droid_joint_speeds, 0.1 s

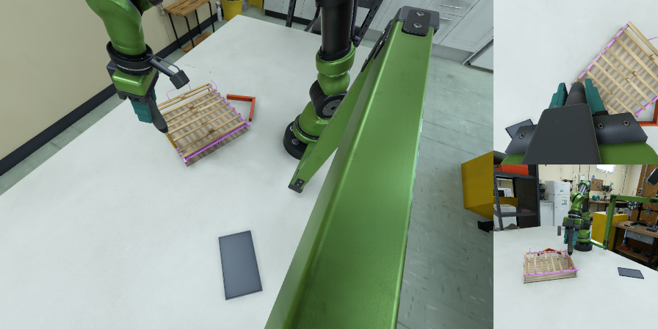R joints -32 16 7 92 -23 63 -3, 386 289 225, 27 14 -95, 47 -88 0, 34. Camera 12 444 528, 23 -41 -88, -87 -49 0

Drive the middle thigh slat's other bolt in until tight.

[0.00, -0.04, 0.00, -0.04, -0.02, 0.10, -0.04, 1.00]
